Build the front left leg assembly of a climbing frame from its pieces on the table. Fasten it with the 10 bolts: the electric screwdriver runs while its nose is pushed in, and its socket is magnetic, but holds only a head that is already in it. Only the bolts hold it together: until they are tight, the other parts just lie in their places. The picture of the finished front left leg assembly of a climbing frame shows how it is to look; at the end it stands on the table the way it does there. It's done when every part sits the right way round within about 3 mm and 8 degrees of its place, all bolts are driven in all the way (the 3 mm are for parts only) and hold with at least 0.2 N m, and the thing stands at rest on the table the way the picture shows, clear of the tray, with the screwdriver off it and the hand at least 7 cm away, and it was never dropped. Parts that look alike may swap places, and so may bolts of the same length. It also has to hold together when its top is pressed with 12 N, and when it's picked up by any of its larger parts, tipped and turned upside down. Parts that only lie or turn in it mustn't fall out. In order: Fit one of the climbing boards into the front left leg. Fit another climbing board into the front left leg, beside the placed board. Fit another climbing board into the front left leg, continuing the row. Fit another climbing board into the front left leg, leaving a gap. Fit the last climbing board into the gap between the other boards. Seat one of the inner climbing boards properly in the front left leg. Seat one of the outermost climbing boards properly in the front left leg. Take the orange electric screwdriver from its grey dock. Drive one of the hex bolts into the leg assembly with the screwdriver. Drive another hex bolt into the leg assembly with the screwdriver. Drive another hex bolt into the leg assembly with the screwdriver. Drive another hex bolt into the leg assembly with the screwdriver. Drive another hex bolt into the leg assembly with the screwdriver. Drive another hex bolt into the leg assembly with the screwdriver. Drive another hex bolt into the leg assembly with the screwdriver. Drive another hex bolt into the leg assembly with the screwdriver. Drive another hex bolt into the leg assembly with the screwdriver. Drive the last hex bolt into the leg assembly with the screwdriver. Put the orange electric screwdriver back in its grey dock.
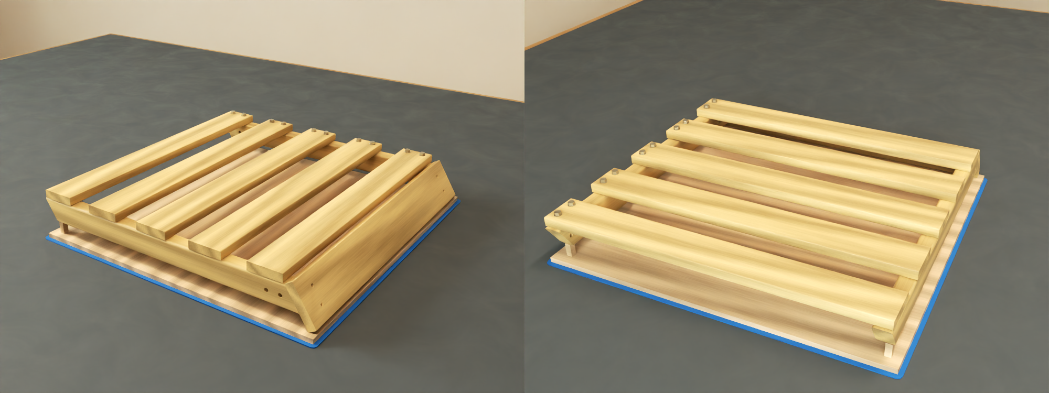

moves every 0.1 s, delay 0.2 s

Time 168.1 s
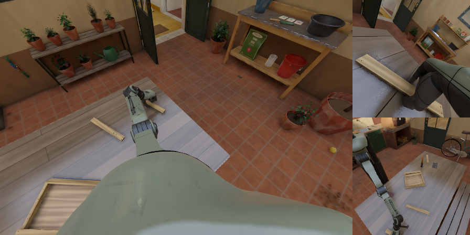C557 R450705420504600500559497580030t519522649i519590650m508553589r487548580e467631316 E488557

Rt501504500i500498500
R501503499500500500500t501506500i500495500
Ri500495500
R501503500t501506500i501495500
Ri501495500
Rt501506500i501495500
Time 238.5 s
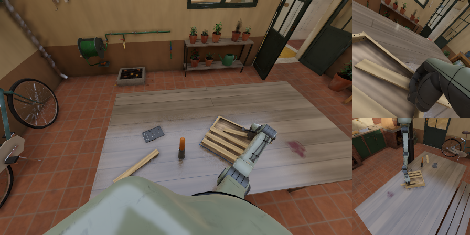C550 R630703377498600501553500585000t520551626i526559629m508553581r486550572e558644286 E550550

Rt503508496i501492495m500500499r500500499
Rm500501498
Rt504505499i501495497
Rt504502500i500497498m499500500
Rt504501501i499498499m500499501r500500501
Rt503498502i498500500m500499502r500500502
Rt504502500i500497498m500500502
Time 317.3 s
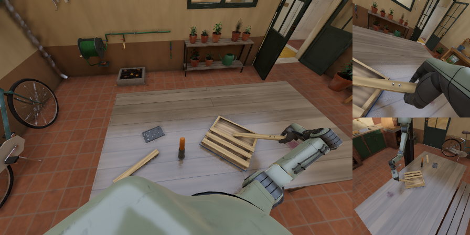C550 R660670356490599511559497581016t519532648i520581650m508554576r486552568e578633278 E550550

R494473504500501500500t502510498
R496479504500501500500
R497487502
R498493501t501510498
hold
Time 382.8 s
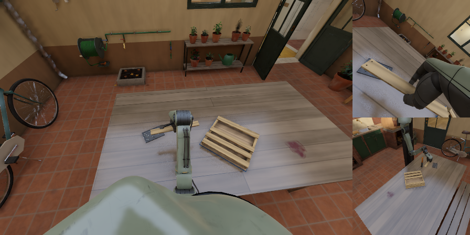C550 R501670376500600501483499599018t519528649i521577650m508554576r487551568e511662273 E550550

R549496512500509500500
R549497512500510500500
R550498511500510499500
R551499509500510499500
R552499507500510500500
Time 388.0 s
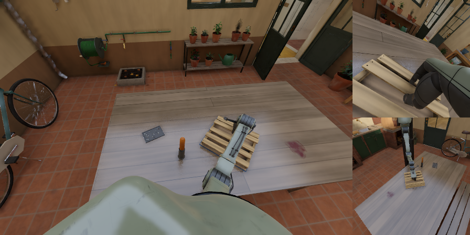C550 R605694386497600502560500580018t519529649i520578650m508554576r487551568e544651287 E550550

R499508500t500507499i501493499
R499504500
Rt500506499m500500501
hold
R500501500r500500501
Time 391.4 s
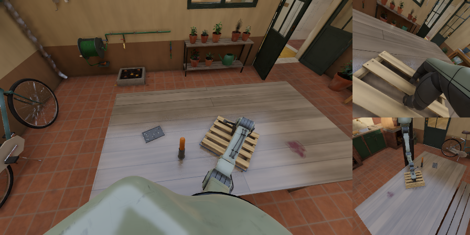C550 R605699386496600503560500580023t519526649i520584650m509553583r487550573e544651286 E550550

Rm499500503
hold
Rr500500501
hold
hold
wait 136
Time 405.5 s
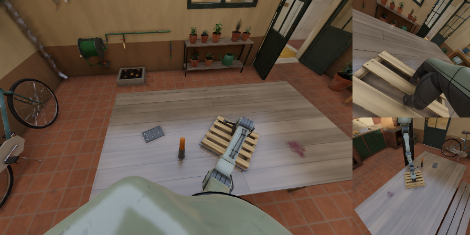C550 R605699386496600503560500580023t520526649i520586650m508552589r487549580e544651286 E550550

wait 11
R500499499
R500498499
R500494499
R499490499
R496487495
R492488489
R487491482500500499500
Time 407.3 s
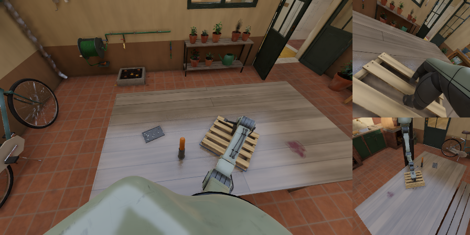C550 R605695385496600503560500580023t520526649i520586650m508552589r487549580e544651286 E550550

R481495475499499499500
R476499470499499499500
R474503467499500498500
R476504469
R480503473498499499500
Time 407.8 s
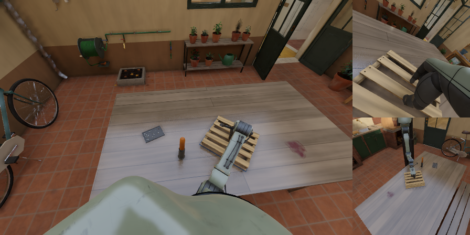C550 R594692371499600503559498580023t520526649i520586650m508552589r487549580e534660272 E550550

R486502481
R491502489
R496501495
hold
R500500500500500500500
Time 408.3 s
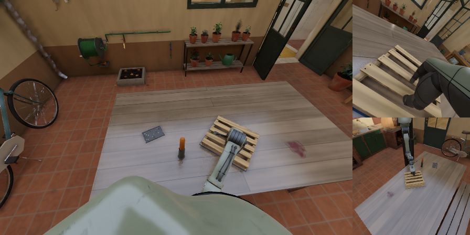C550 R587693361500600501559499581023t520526649i520586650m508552589r487549580e528664264 E550550

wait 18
R500501500
R500502500
R499504500
R499506499
R500508499
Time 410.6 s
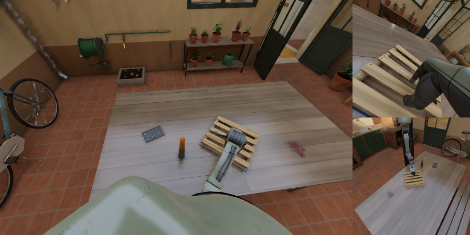C550 R587694361500600501559499581023t520526649i520586650m508552589r487549580e528664264 E550550

R500509499
R500508500
R500506500
R500505500
hold
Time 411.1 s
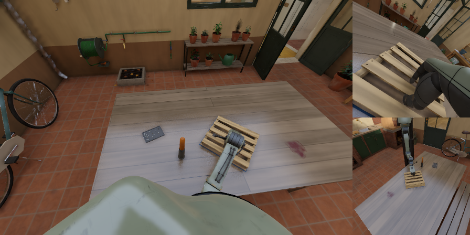C550 R587698361500600501559499581023t520526649i520586650m508552589r487549580e527664263 E550550

R500501500
hold
Rt500504500i500497500
Rt500505500i500495500
hold
Rt500504500i501495500
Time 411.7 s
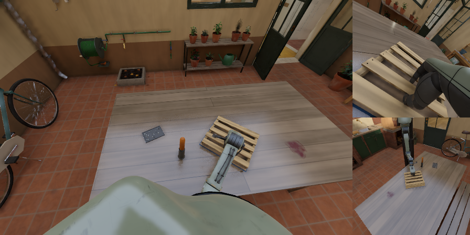C550 R587699361500600501559499581021t520528649i520584650m508552589r487549580e527664263 E550550

Rt500502500i500498500
Rt500507498i501493498m500500498r500500498
Rt501512497i502488497m500500496r500500496
Rt501513497i502487497
Rt501514497i502487497m500500496r500500496
Rm501500496r500500497
Ri502487497r500500497
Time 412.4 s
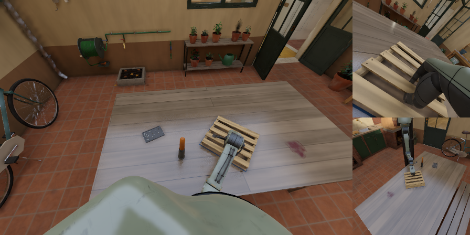C550 R587699361500600501559499581015t520531648i520580650m508552585r487549575e527664262 E550550

Rm500500496r500501497
Rm500500496r500501497
Rr500501497
Rm500500497r500501497
Rm500501497
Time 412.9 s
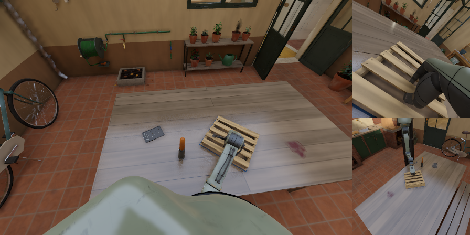C550 R587699361500600501559499581015t520532648i521580650m508553579r487550571e527664263 E550550

Rr500501498
R500499500m500501499r500501499
R500498500
R500497500
hold
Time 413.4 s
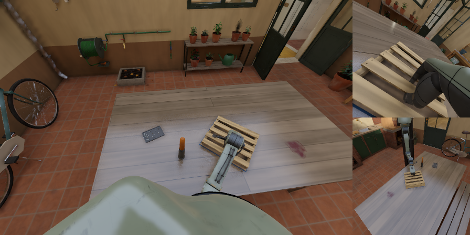C550 R587699361500600501559499581016t520532648i521580650m508554576r487551568e527664263 E550550

R500499500t502513497
hold
hold
hold
hold
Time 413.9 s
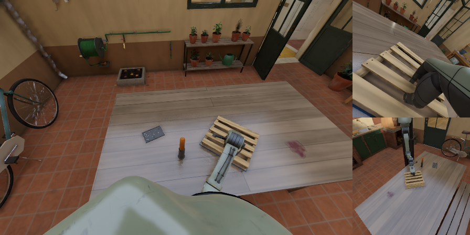C550 R587698361500600501559499581016t520532648i521580650m508554576r487551568e527664263 E550550

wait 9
Rt501511497i501489497
R501500499t501510498i501490498
R501500497501501501500t501508498i501492498
R501501496
R501501496501501501500t501507499i501493499
hold
R500501500t500507499
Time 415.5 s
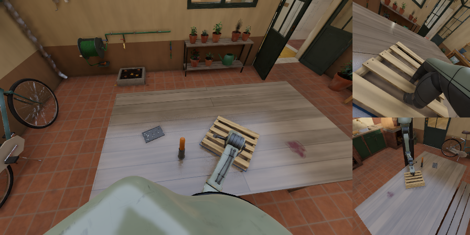C550 R588699360499600502559499580017t520531648i520580650m508554576r487551568e527665262 E550550

Rt500506499i501493498
hold
Rm500500501
Ri500494499r500500501
hold
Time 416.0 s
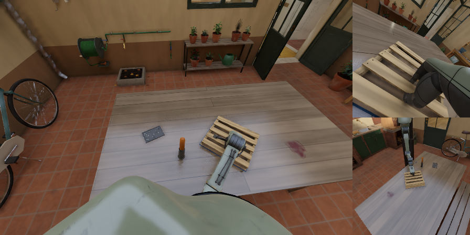C550 R588699360499600503560499580017t520531649i520580650m508554576r487551568e527665261 E550550

Ri501494499
Rt500506499i501494499
Rm500500501
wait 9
Rt500504499i500496499
Rt500501500i500499500
Rt500499500i500501500
hold
Rt500499500i500501500
Rt500499500i500501500
Rt500496500i499504500
Rt500496500i500505500m500499504r500498504
Ri500504500m500500507r500499506
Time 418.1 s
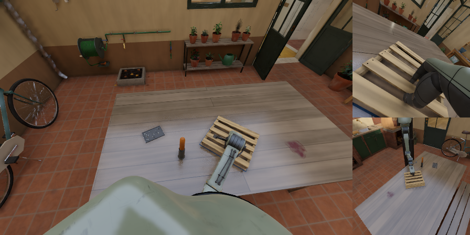C550 R588699360499600503560499580018t520530649i520581650m508554578r486551569e527665261 E550550

Rm500500507r500499506
Rt499500500m500500507r500499506
Rm500499505r500498505
Ri499500500r500499504
Rm500500502
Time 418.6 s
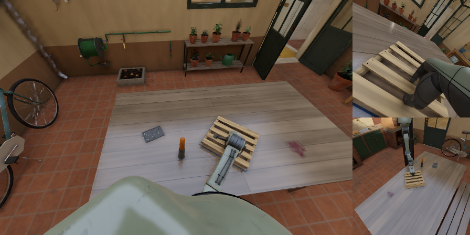C550 R588699360499600503560499580023t520527649i520586650m508553586r487550576e527665261 E550550

hold
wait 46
R500498500
R499496499
R499491499
R497487497
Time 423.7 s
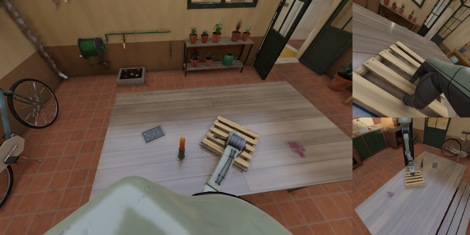C550 R588699360499600503560499580023t519527649i519586650m508553590r487549579e527665261 E550550

R492487491499500499500
R486490485
R481495481
R481498481499500500500
R486500486
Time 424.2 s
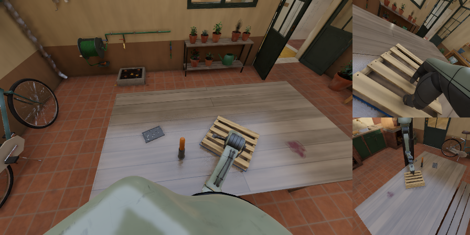C550 R583692355500600502560498580023t519527649i519586650m508553590r487549580e523666257 E550550

R492501492
hold
hold
R500500500
hold
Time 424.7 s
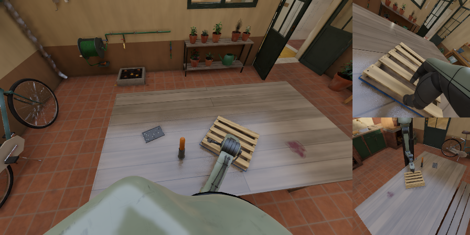C550 R578692349500600502560499580023t519527649i519586650m508553590r487549580e520667252 E550550

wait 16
R500501499
R500503499
R500505500
R500506500
R499508500500500499500
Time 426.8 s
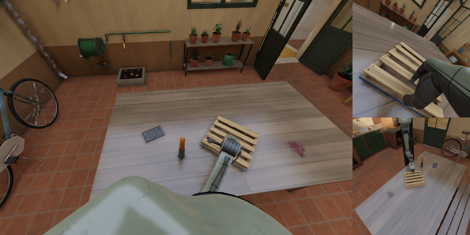C550 R578694349500600501560499580023t519527649i519586650m508553590r487549580e520667252 E550550

R499510500
R500509500
R500506500
R500504499
R500503499
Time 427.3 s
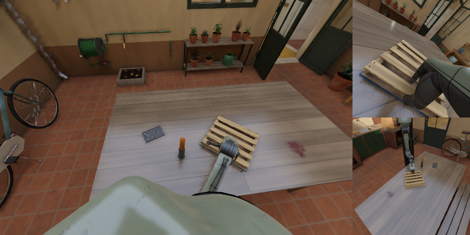C550 R578698349501600501560499580023t519527649i519586650m508553590r487549580e519667251 E550550

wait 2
Rt500501500i500498500
Rt500505500i501494500
Ri501494500
Rt500505500i501494500
Rt500501500i500498500
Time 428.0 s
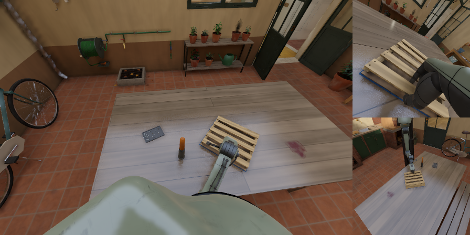C550 R578699349501600501560499580021t519528649i520584650m508553590r487549580e519667250 E550550

Rt501506498i501493498m500500499r500500499
Rt501511497i502488497m500499496r500500496
Rt501515496i502484496
Rm500500496r500500496
Ri502486496m500500496r500500497
Rt501514497m500500496r500500497
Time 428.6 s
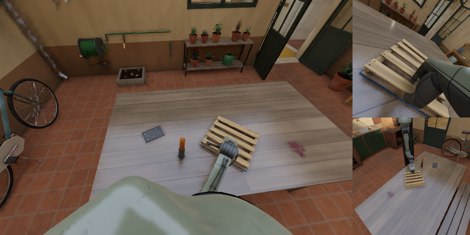C550 R578699349501600501560499580014t520532648i520578650m508552586r487549576e519667250 E550550

Rm500500496r500501497
Rm500500496r500501497
Rm500500496r500501497
Rm500500496r500501497
Ri502487497m500501497r500501497
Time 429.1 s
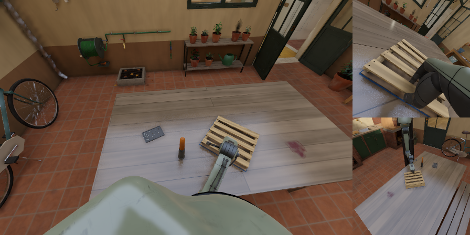C550 R578699349501600501560499580014t519532648i521578650m508552579r487550571e519667250 E550550

Rr500501498
R500499500m500502499r500501499
R500498500
R500498500i502486496
R500498500
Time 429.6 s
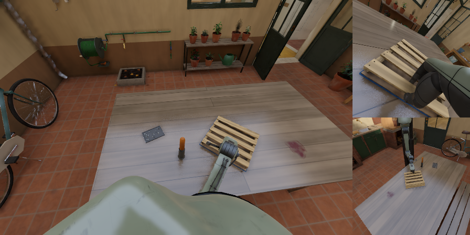C550 R578699349501600501560499580015t519532648i521579650m508554576r486551568e519667250 E550550

R500498500
R500498500
Rt502514497
hold
hold
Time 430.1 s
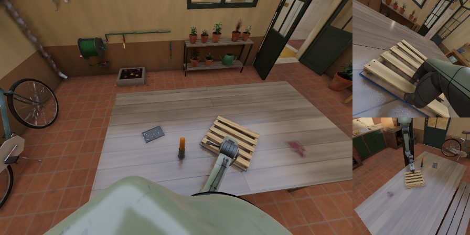C550 R578698349501600501560498580015t519532648i521578650m508554576r486551568e519667251 E550550

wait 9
Rt501513497i502487497
R499500499t501511497i502489497
R499501498t501510498i501491498
Rt501509498
R499501499t501508499i501492498
R499502499
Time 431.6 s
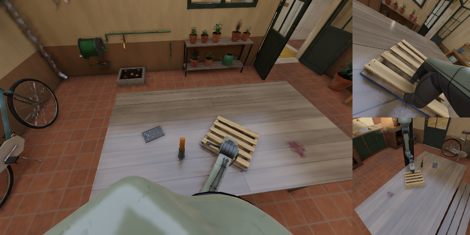C550 R577698348501600501560499580015t520532648i521579650m508554576r486551568e518667250 E550550

Ri501493498
Rt501508498
R501500500
Rt500507498m500499501
Rr500500501
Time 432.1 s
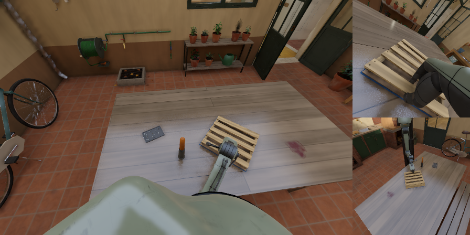C550 R577699348501600501560499580016t520532649i520579650m508554576r486551568e518667250 E550550

Ri501493499
Rm500500501
hold
hold
hold
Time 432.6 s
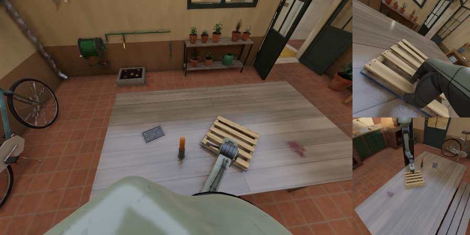C550 R577699348501600501560499580015t520532648i520579650m508553577r486551569e518667250 E550550

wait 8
Rt501506499i501494498
Rt500503499i500497499
Rt500499500i500501500
hold
Rt500499500i500501500
Ri500501500
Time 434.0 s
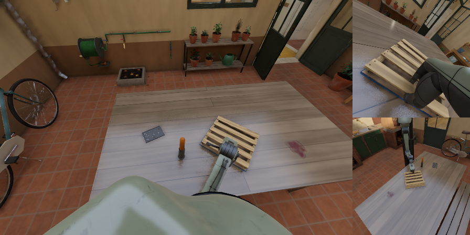C550 R577699348501600501560499580016t520531648i520580650m508554577r486551569e518667250 E550550

Rt500498500i500502500
Rt500495500i499505500m500500502r500499502
Rm500499506r500498506
Rt500498500m500500507r500498508
Rt500501500m500500507
Rt500501500m500500506r500499505
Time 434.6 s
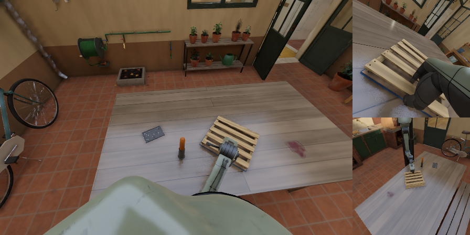C550 R577699348501600501560499580024t519526648i519586650m508553581r487550572e518667250 E550550

Rm500499504
Rm499500502
Rm499500502r500500501
hold
Rm500500501
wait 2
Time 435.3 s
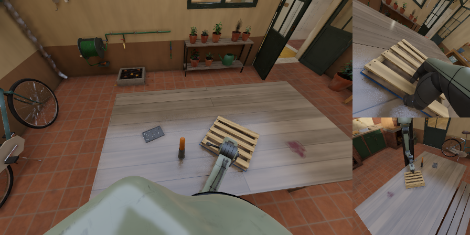C550 R577699348501600501560499580023t519526648i519586650m508552589r487548579e518667250 E550550

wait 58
R500499500
R500498500
R500494500
R499490500
R499488500
R499488499
R500490499
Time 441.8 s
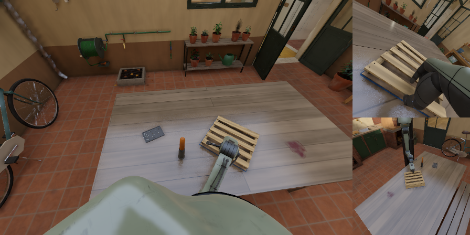C550 R577695348501600501560498580023t519526648i519586650m508552589r487548579e519667251 E550550

R500492500
R500495500
hold
hold
hold
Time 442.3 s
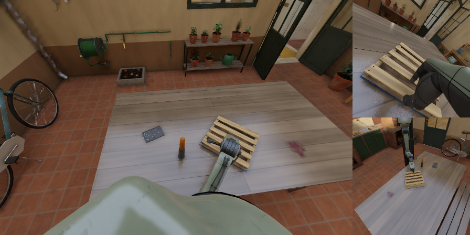C550 R577691348501600501560499580023t519526648i519586650m508552589r487548579e519667251 E550550

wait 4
Rt500499501i500502501m500500502
Rt500490502i501512502m500499513r500499507
Rt500476502i501524501m498515540r499505535
Rt501470500i504531498m496552555r497531559
Rt500471497m496563544r495572556
Ri506515497m500551519r496571530
Rm501526502r501546505
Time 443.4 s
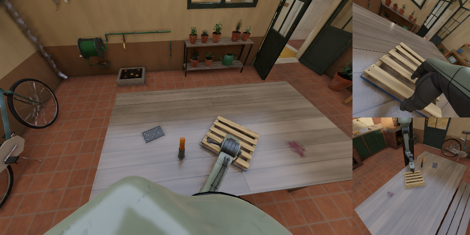C550 R577691348501600501560499580079t520500650i522615651m505582641r484563630e519667252 E550550

Rt500497499m501515499r502517498
Ri501501500m500509500
hold
hold
hold
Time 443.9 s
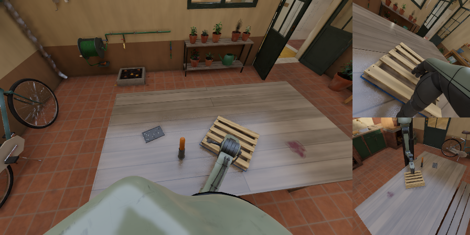C550 R577691348501600501560499580115t519487647i527626649m505626650r484626646e519667252 E550550

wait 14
R500499500
R498494500
R496486499499499498500
R492475499498499496500
R488466499497499494500
R482460499496498491500
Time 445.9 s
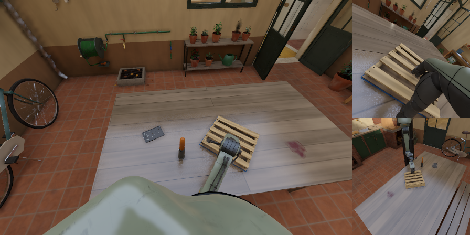C550 R576687347503600500559498580115t519487647i527625649m505626650r484626646e519667253 E550550

R476459499494496488500
R470465498493496485500
R466472498493496484500
R464479498492495484500
R464483498492495483500
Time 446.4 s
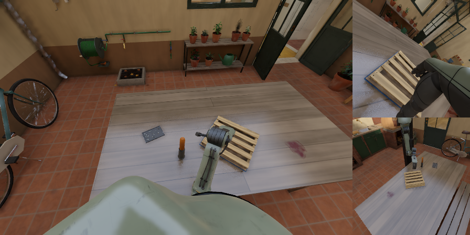C550 R566668347522597494555493583115t519487647i527625649m505626650r484626646e518666257 E550550

R464486498492496483500
R463489498491496482500
R463490498491495482500
R462491498491495482500
R461493498491495481500
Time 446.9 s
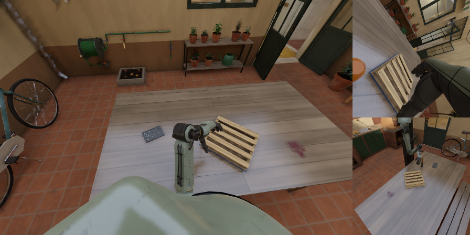C550 R548658345554583484545488589115t519487647i527625649m505626650r484626646e510666258 E550550

R459495499491495479500
R455499500490494478500
R450503500489494476500
R449509500489494475500
R450515499489494476500
